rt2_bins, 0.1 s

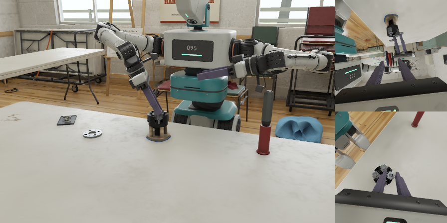R 466 -16 130, -19 39 -90, 90 44 0, 31. L 411 149 273, 0 -97 -26, 100 0 0, 50. Base. Camera 1467 507 515, -85 -41 -33, -43 90 -1

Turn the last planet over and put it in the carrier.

0 128 128 126 128 128 128 255 128 128 128 128 128 128 155 128 128 128
